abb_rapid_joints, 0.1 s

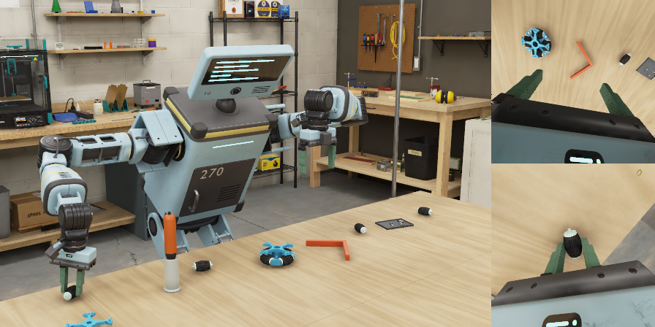R joints 74 96 -66 91 -91 73 44, 338 -659 26, -9 -8 -99, -73 -67 12, 32. L joints 136 26 -83 96 -74 102 -107, 489 97 279, 0 0 -100, 0 100 0, 110. Torso joints 357. Base. Camera 1825 -1174 707, -78 58 -22, 60 80 -1
T_ROB_R: MoveAbsJ [74.4,96.4,-65.5,90.9,-90.8,73.2,43.7], vmax, fine, tool0;
T_ROB_R: g_MoveTo 31.8;
T_ROB_L: MoveAbsJ [136.3,26.2,-83.1,96.2,-74.2,101.9,-107.4], vmax, fine, tool0;
T_ROB_L: g_MoveTo 110.0;
Set_torso [357.3];
Set_base [0.0,0.0,0.0];

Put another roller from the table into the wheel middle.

T_ROB_R: MoveAbsJ [74.0,93.2,-63.5,91.4,-97.9,80.1,48.2], vmax, fine, tool0;
T_ROB_R: g_MoveTo 22.3;
